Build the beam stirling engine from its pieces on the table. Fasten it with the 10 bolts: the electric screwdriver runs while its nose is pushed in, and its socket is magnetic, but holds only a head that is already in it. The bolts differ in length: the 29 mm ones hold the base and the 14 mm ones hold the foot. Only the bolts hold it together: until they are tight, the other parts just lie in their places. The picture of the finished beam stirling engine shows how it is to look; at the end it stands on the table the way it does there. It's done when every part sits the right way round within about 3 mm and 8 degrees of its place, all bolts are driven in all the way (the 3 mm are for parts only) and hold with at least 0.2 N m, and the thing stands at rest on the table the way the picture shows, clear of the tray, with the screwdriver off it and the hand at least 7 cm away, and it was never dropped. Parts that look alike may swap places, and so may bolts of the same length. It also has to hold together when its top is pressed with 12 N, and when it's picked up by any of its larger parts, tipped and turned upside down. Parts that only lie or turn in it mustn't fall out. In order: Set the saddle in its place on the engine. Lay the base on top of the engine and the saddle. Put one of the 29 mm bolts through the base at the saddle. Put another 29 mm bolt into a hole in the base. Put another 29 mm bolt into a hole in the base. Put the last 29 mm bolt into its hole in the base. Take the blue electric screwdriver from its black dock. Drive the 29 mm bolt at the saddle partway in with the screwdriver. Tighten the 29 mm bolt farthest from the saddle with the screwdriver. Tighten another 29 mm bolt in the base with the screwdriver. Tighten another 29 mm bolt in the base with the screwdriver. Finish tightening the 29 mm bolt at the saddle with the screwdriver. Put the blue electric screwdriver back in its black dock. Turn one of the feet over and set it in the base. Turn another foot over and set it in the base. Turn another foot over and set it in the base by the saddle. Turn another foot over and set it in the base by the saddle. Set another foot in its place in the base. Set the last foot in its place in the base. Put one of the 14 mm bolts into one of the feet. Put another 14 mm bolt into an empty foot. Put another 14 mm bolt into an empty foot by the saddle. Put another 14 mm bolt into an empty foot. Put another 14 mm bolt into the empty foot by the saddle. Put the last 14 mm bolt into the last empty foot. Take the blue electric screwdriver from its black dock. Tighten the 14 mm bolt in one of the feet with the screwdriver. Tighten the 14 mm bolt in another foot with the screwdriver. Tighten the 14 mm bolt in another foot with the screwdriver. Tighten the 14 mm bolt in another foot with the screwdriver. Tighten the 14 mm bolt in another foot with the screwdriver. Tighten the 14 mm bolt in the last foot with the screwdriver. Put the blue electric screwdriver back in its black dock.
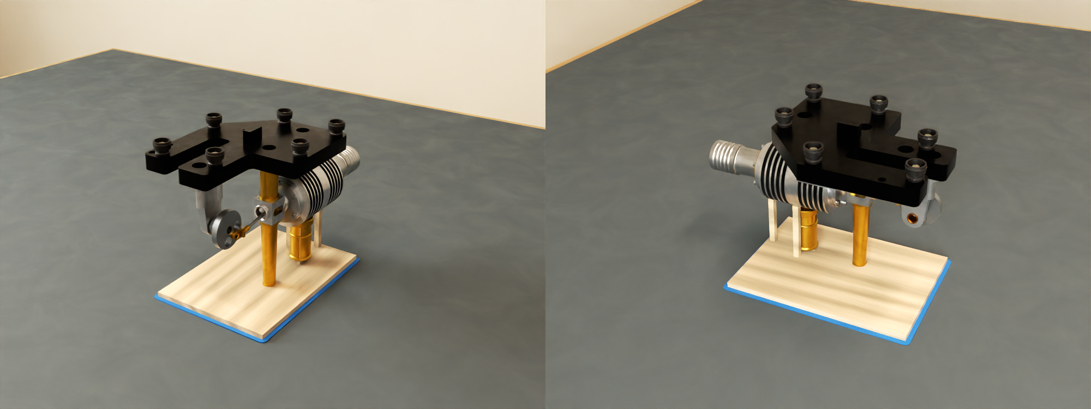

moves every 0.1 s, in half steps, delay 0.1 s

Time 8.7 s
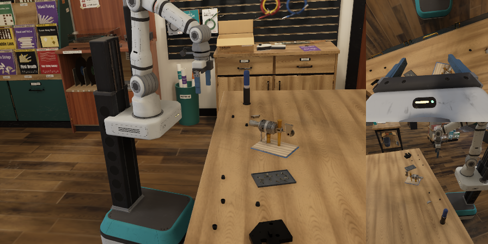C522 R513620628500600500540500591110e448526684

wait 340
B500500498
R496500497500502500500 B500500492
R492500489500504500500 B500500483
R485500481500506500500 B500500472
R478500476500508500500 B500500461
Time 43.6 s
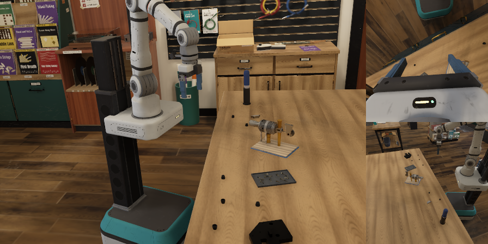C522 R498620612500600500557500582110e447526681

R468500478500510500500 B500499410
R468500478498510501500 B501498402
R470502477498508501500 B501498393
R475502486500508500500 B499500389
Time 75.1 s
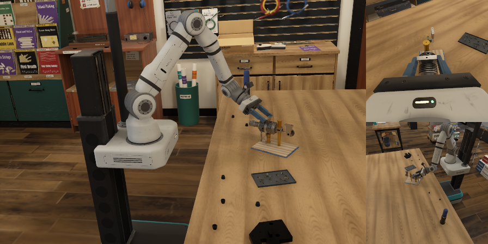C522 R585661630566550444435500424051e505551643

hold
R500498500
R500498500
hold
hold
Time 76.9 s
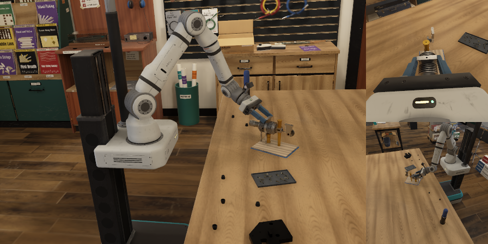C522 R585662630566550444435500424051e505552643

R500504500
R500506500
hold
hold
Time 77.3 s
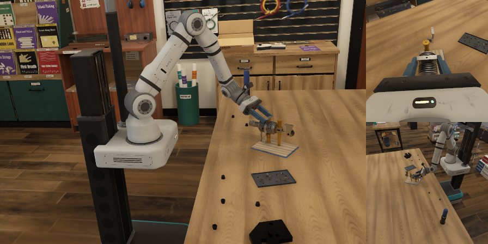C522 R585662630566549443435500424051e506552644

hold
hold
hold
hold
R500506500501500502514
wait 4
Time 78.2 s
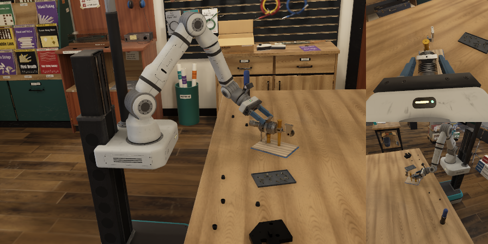C522 R585663630566550443435499424064e506552644

hold
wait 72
R500498500
R500488500
R500476500
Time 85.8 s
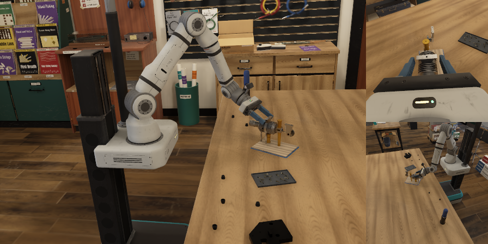C522 R585662630566550444435499424065e506552644

R500468500
R499466498
R502468495
R505470484
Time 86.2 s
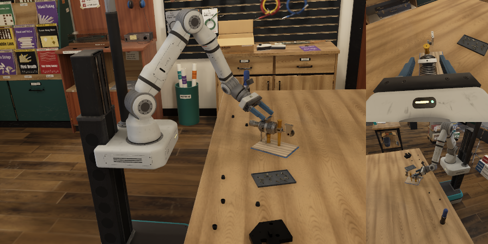C522 R585657630566550444435499424065e502549642

R517480450500506500500
R528490417500512500460
R533500396503514501460
R528504390503514501460
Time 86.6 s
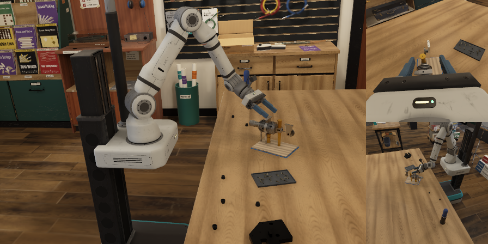C522 R588653621563550441432500427065e502547636

R518504384503514501464
R512504382502514504500
R508504383505514504500
R504504384505514504500
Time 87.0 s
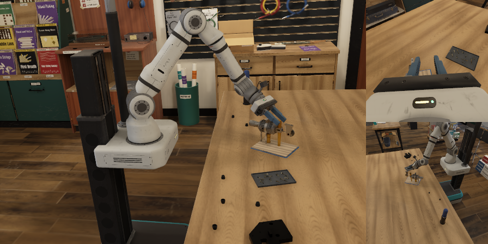C522 R593654597557552436425500434031e506547625

R501502386507514505500
R501502386507514505500
R498504386508514507500
R495510385511514508500
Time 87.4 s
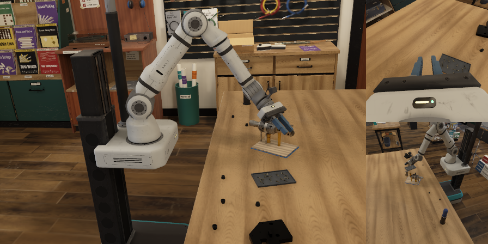C522 R594654573548557434419500441022e508548613

R491510385513514507500
R486508385513512507500
R479510389514512509500
R471512391516514509500
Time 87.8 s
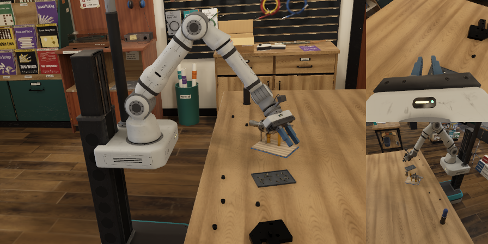C522 R592656549539565435414500449022e508549601

R466514393518514508500
R464516394518514508500
R461518396521514509500
R459520397524514510500
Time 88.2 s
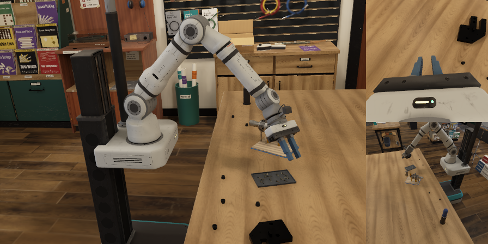C522 R586659527528575440409500458022e507551588

R457518398525514509500
R458516400525514509500
R457518403528512510500
R453520403530512509500
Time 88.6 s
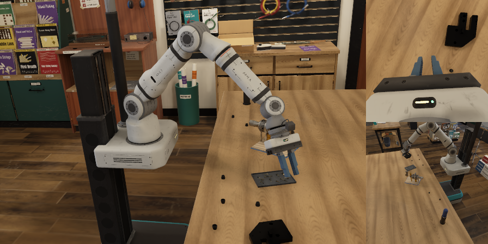C522 R577663506517586452405500467022e505556575

R448524406532514508500
R443528410532514510500
R439532415534512509500
R437534420535512506500
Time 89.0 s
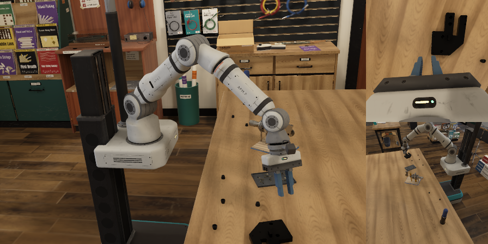C522 R567668486507595471403500477022e504566559

R440532430532512505500
R449530443528510506500
R465528460521506505500
R478526476513504502500
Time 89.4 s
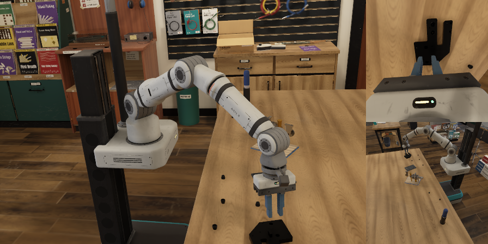C522 R555675472501600493401500485022e501581544

R490522490
R496518497502502499500
R500510500
hold
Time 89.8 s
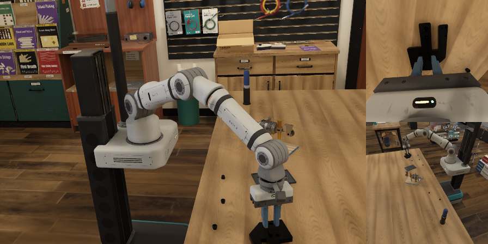C522 R552680468501600499401500487022e500588539

hold
hold
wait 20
R498504501
R498512501
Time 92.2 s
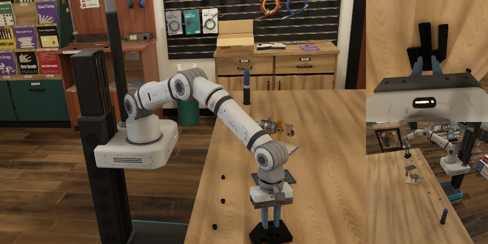C522 R552681468501600499401501487022e500588539

R496522502
R499528503
R501528502
R502522499
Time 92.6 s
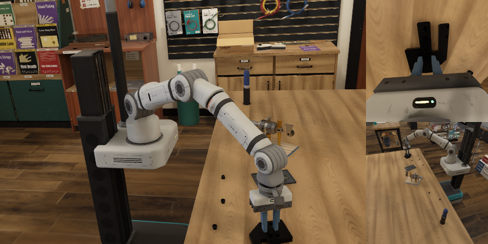C522 R551685469501600499401501487022e500589539

R502514499
R500508500
hold
hold
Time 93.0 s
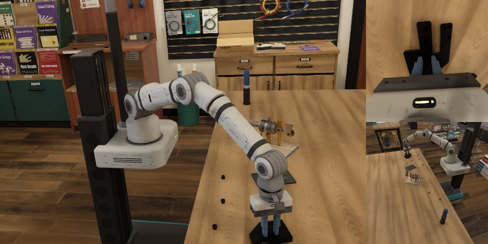C522 R552688469501600499401501487022e501591538

R500498500500500500478
hold
hold
hold
hold
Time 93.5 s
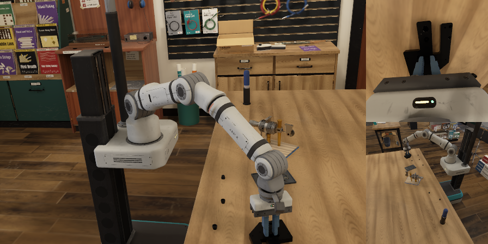C522 R552688469501600499401501487012e501591538

R500500500
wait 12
R500500500500500500500
hold
hold
hold
hold
hold
hold
hold
hold
R500490500
R501476502
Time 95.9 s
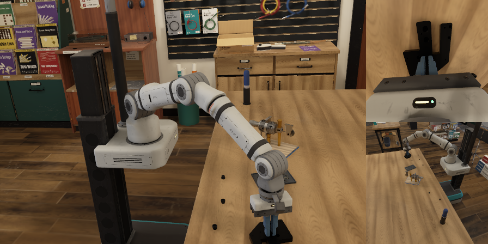C522 R552688469500600499401500487008e501591538

R510458515500496500500
R522442533500494500500
R537434557500490500500
R547432570500486500500
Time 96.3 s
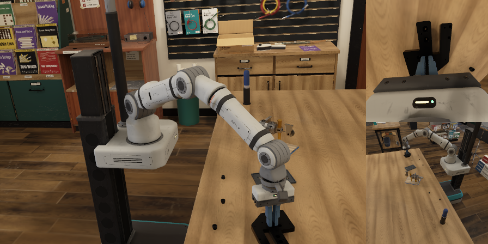C522 R555680473500600500401500484008e501586541

R550434582500484500500
R551438588499486498500
R550442594501486497500
R546446595502486499500
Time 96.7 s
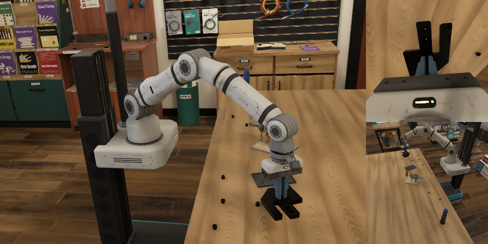C522 R565668490501600499403501474008e504574551

R544454599500484500500
R544460604500484500500
R540462605500486500500
R538462602502486499500
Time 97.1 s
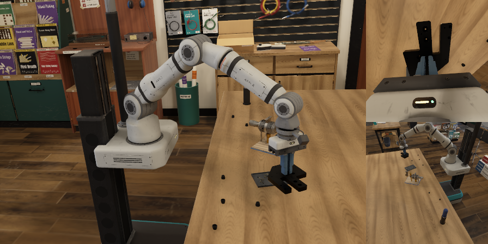C522 R575659511501600499407501463008e507565564

R535466604502486499500
R532468607502484499500
R530470611500484500500
R527470610500486500500
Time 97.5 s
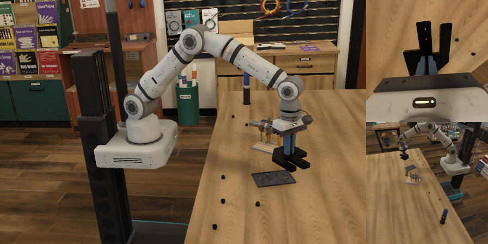C522 R582653533501600500411501454008e507557575

R522474610500486500500
R518476610501484497500
R512482612502484499500
R506486614502486499500
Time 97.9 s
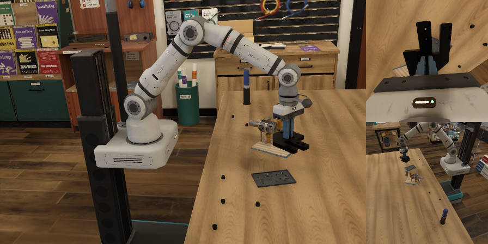C522 R586649556502600500417502444008e507552587

R502492614500486500500
R498492615500486500500
R498488615500486500500
R498486615502484499500
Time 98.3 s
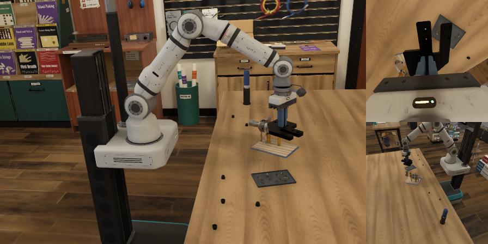C522 R587647579502600500423501436008e505547598

R493492615502484499500
R486498614502486499500
R480498603500488500500
R477498589500488500500
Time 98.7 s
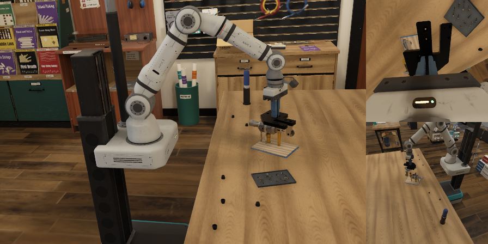C522 R585647603502600501430502428008e502544608

R478502566502490499500
R484508547502494499500
R491512525
R498512508
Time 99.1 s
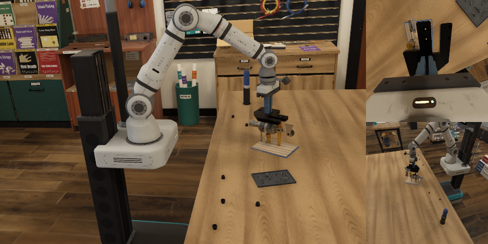C522 R581648616503600501434503424008e499542614

R498510501
hold
hold
hold
